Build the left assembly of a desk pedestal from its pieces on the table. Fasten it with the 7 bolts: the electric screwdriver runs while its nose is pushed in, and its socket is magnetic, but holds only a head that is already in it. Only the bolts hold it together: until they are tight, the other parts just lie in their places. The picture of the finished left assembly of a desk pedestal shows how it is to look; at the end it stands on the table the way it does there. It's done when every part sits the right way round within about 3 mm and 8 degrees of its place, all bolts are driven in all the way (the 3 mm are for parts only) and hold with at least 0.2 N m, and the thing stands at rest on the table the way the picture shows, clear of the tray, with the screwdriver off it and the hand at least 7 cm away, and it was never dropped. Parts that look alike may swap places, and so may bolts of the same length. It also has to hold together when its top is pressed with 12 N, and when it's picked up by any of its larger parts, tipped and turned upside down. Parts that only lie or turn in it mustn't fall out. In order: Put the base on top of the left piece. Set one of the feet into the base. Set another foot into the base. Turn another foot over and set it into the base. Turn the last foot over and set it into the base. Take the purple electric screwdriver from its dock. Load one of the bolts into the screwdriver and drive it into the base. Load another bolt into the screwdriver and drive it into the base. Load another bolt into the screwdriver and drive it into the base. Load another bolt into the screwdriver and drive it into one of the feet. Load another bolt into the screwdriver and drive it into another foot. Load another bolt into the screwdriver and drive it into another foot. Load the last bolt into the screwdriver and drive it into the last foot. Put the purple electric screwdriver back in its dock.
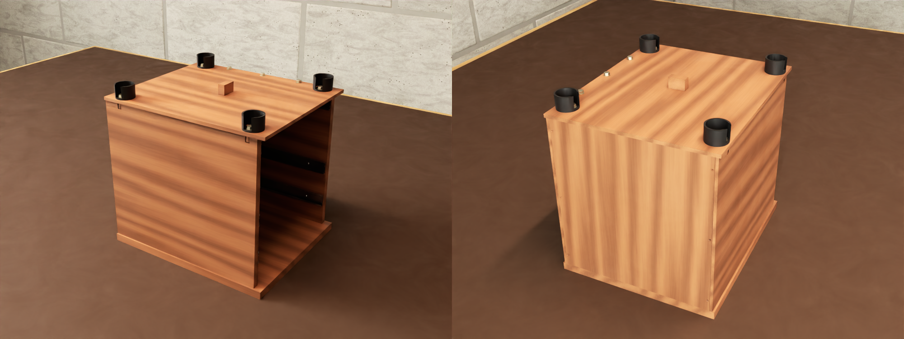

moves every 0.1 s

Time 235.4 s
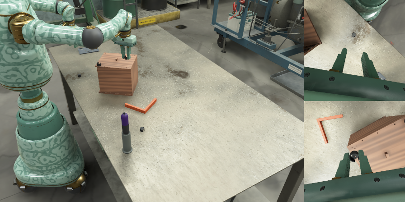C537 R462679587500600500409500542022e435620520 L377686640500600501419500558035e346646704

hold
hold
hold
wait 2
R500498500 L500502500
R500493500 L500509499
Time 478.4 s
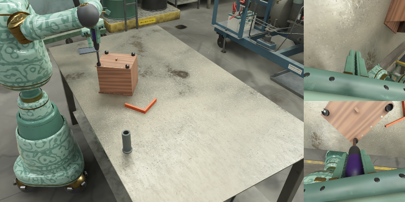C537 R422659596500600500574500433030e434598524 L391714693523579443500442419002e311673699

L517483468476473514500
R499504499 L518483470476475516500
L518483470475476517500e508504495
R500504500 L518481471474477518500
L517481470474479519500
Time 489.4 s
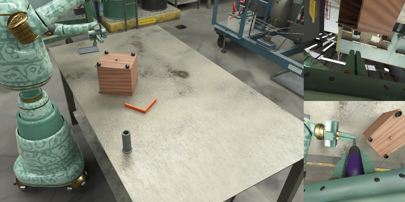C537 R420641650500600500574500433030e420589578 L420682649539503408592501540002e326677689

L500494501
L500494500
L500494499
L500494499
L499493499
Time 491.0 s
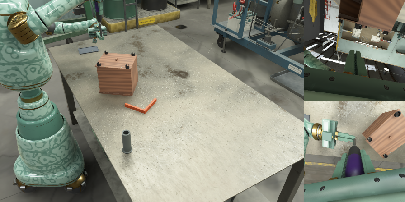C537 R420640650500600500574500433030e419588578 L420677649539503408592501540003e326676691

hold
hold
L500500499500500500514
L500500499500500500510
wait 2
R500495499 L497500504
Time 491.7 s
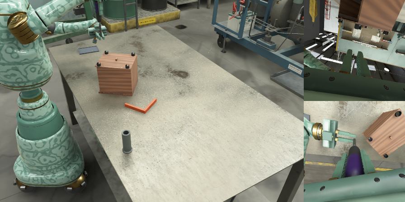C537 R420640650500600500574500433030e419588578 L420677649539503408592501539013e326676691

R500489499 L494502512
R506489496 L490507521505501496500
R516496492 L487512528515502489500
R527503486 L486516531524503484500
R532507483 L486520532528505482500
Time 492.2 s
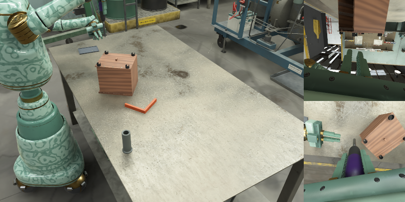C537 R428639647500600500574500433030e421588575 L415683662538518409591477534013e323673696

R534508482 L485523532529508481500
R535506482 L485523533529510481500
R535507482 L484523533529511482500
R535508482 L484524533529513483500
R534509482 L483524533528515484500
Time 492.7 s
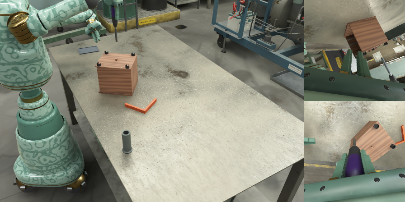C537 R446643637499600500574500433030e427594568 L407696679533551421580440494013e319669701

R535508482 L484522534527517485500e496497504
R535508482 L483522534527519486500
R534507483 L484523535527520487500
R532505484 L483523536527522488500
R528504486 L482522536526523490500
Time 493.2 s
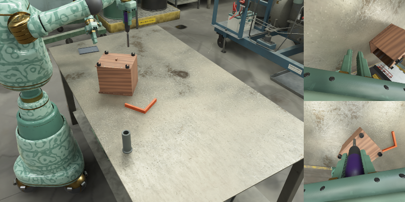C537 R464648629499600500574501433030e430599565 L398708698524578442552439440013e317667704

R522503489 L482522535525524492500
R515502492 L481523535524525493500
R508500496 L481523535523527495500
R503499498 L481522535523528496500
L482521535522528498500
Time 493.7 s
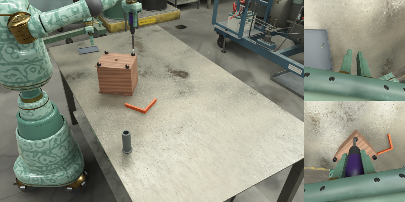C537 R470649626500600500574500433030e430602566 L388720716512595470508469405013e315667704

L483520536522529500500
L484520535520528502500
L485519532518527503500
L488518524515522503500
L493516513510514502500
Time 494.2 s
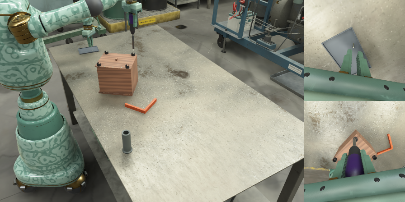C537 R470649626500600500574500433030e430602566 L381730732501600497465498407013e315667704

L497513504505507502500
L500506500502503501500
hold
hold
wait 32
L499500500
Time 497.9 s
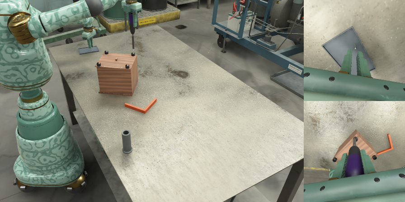C537 R470649626500600500574500433030e430602566 L381732733499600500461500408013e315668703

R499500500 L499502499500499500500
L499504499500498500500
R499501499 L500506499500497500500
R499501499 L500506499500497500500
R499501499 L500505499501497500500
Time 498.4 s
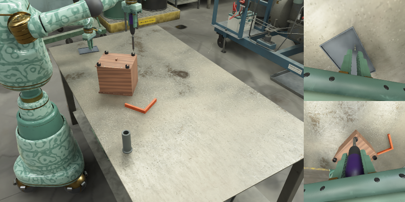C537 R470650626500600500574500433030e431602566 L381735732499600500464499407013e316668703

R499501499 L499505499
L499505499500499500500
R499501499 L500505499
R499501499 L500505499
R499502499 L500505499
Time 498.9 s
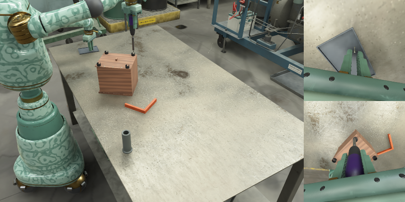C537 R470651626500600500574500433030e431603565 L381738732499600500466500406013e317669702

R498502499
R498503499
R499504499 L499499500
R500504499
R499504500
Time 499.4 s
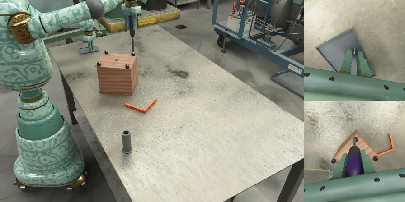C537 R469653626500600500574500433030e431604564 L381739732499600500466500406013e317670701

R499504500
R499504500
R499504499
R499504499
R500504500
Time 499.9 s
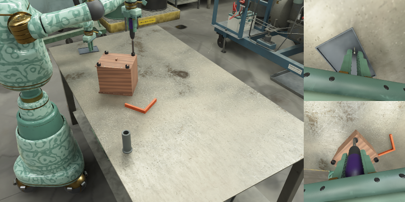C537 R469656626500600500574500433030e432605564 L381739732499600500466500406013e317670701

R500504500
R499504500
R499499500
R500498500
hold
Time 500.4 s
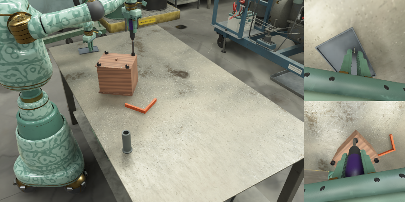C537 R469657626500600500574500433030e432606564 L381739732499600500466500406013e317670701

hold
hold
hold
hold
hold
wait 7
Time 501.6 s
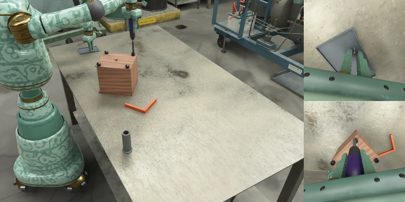C537 R469657626500600500574500433030e432606564 L381739732499600500466500406013e317670701

R499499500
R499501500 L500501500
R499503500 L500501501
R499505499
R500506499 L500500500
hold
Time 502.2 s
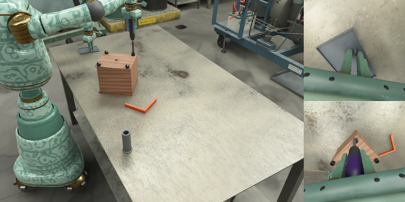C537 R469658626500600500574500433030e432606564 L381739732499600500466500406013e317669701

R500504500
L500500500500500500497
hold
hold
R500504500 L500499500500500500497
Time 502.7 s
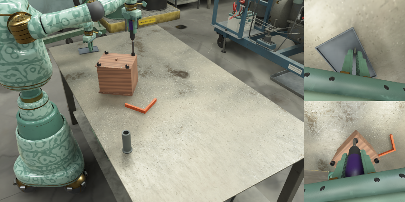C537 R469658626500600500574500433030e432606564 L381739732499600500466500406006e317670701

hold
hold
hold
hold
hold
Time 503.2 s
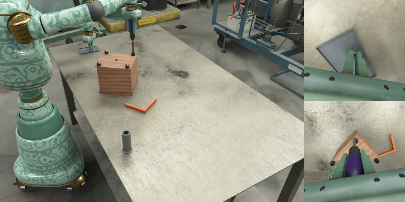C537 R469658626500600500574500433030e432606564 L381739732499600500466500406006e317670701

hold
hold
hold
hold
L500497500
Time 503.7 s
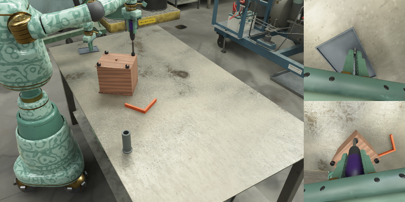C537 R469658626500600500574500433030e432606564 L381739732499600500466500406006e317670701

L500494502
L499495506
R500504500 L498498509
L498502508
L499504505500500500507
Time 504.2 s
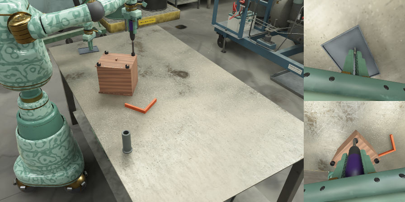C537 R469658626500600500574500433030e432607564 L380738735499600500466500406010e317668702

L500504501
L501501500
hold
R500504500
hold
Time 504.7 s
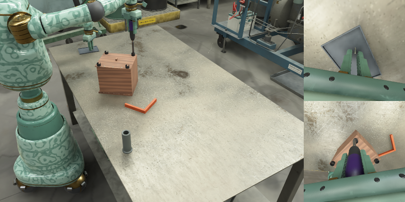C537 R469659626500600500574500433030e432607564 L380739736499600500466500406013e318668702

hold
L503500498
L508499497
L511499496
L510499496
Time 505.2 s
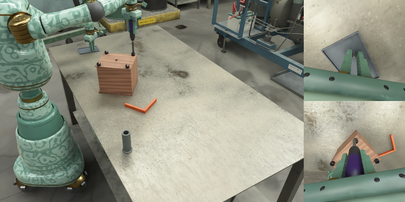C537 R469659626500600500574500433030e432607564 L383739734499600500466500406013e321668701

L506499497
hold
R499504500
hold
hold
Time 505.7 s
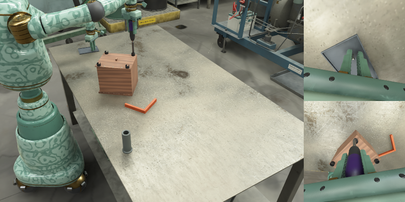C537 R469659626500600500574500433030e432607564 L384738734499600500466500406013e322668701

hold
R500504500
hold
hold
hold
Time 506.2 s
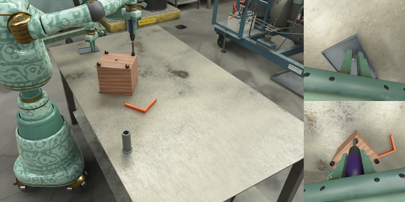C537 R469659626500600500575500434030e432607564 L384738734499600500466500406013e322668701

hold
hold
hold
hold
R500504500
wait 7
R499485500
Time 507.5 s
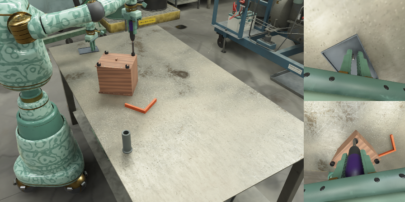C537 R469659626500600500574500433030e432607564 L384738734499600500466500406013e322668701

R499455500
R498449500
R498469499
R499492499
hold
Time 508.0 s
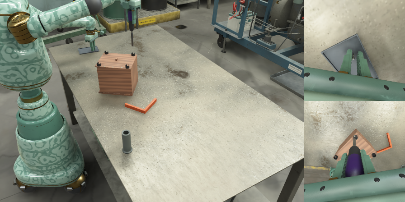C537 R469644626500600500574500433030e430600566 L384738734499600500466500406013e322668701

hold
hold
hold
hold
hold
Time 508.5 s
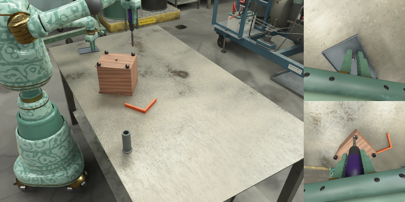C537 R469644626500600500574500433030e430600566 L385738734499600500466500406013e322668701

hold
hold
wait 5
R497498501
R493498503500499500500 L499501500
R487498506500498500500 L499502501
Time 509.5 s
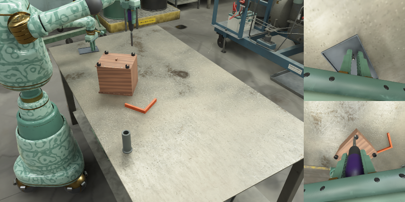C537 R467644627500600500575500433030e430599566 L384739734499600500466500406013e322668701

R481497509500497500500
R476496512500496500500 L500500500500500500497
R471496514500495500500 L499500499500500500496
R467497515500495500500
R466498516500495501500 L499499500500500500497
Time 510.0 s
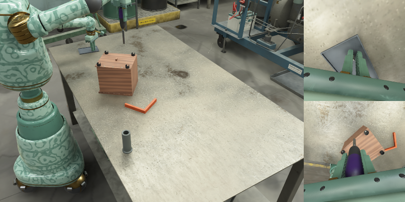C537 R454643633500600500580499439030e429597566 L384739734499600500466500406002e322668701

R466498516500495501500
R465497516500495500500
R465496516500495500500
R465496517500495500500
R465496517500495500500 L500497500
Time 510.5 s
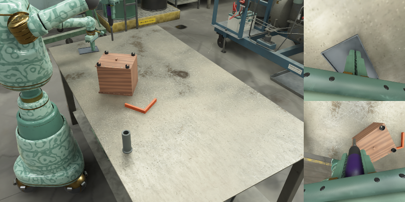C537 R436642642500600500585499447030e426595570 L384739734499600500466499406002e322668701

R466496516500495500500 L500489500499498499500
R468497515500495501500 L501480496496493498500
R473498513500496501500 L505477483490484497500
R478498511501497500500 L510477471484476497500
R484498508501497500500 L514478462480471497500
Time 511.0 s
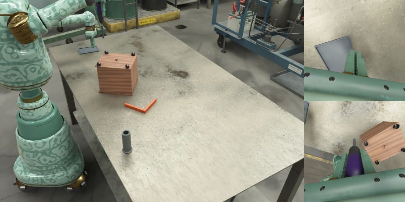C537 R422642649500600500588500453030e422593577 L388729726505599484491485402002e320668702

R489497505 L515479457478469499500
R494498502500499500500 L516480456477470501500
L517479457476471502500
L518478456475471504500
L517477455474472506500
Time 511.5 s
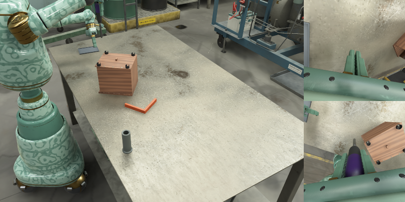C537 R420641650500600500589500454030e421593578 L396718704519586453540449424002e319669701

L517477455473474508500
L517476456472476510500
L517476455471477512500
L517477455471478513500
L517477456470480515500
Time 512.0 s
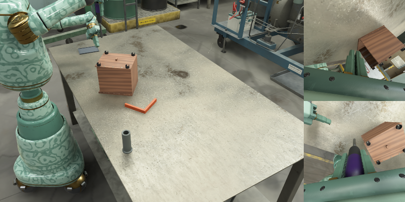C537 R420641650500600500589500454030e421593578 L405707682530561427574437478002e320672699

L517475457470482516500
L517475458470484517500e506510487
L517476458470486517500
L516476459469488518500
L516476461469491519500
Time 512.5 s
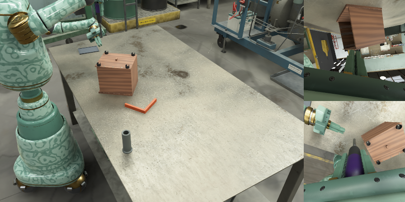C537 R420641650500600500589500454030e421593578 L414694660537527411590466527002e323676693

L515476464471493518500
L513478468474495516500
L509484475480497513500
L506489484487499509500
L503495493494499504500
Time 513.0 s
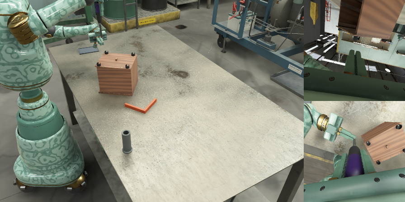C537 R420641650500600500589500454030e421593578 L420685648539503408592500539002e327679687

hold
hold
hold
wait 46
L500496500
L500494501
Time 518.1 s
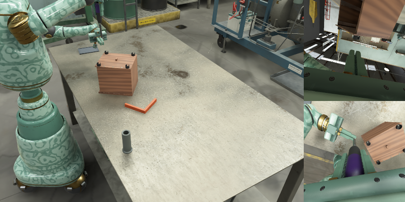C537 R420641650500600500589500454030e421593578 L420685648540502408592500540002e327679686

L499493501
L499494501
L500494501
L500493501
L500493501
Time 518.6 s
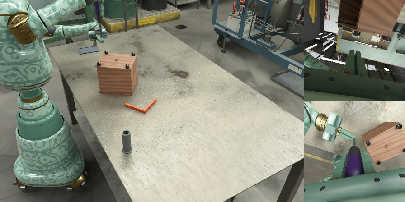C537 R420641650500600500589500454030e421593578 L420682648540502408592500540002e327678688

L499493501
L499493501
L499493500
L499493500
L499493500
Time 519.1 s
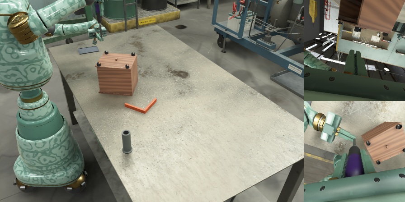C537 R420641650500600500589500454030e421592578 L420679649540503408592501540003e326678689

L499492500
L500491500
L500490499
R499499499500500500500 L499500499
hold
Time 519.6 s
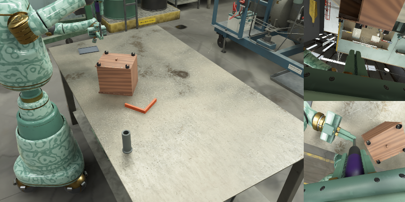C537 R420640650499600500589501454030e421592578 L420677649540503408592500540003e326677690

hold
L500500500
hold
hold
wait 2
L499500500500500500510
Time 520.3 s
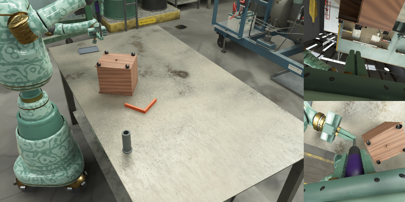C537 R420640650499600500589501454030e421592578 L420678649540503408592500540002e326677689

R500499500
hold
L500499499
R499498499 L499500500
R501492497 L497501506
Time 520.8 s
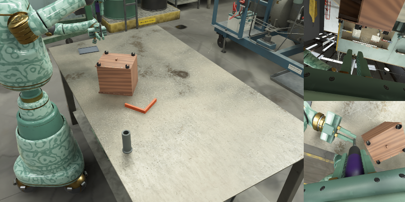C537 R420641650499600500589500454030e421592578 L420678649540503408592500540012e326677689

R504488493500501500500 L493503513
R513492481500503500500 L489503519
R521500469500504500500 L485504523
R527505461500505500500 L479504526504501502500
R529506459500505500500 L474503528509501504500
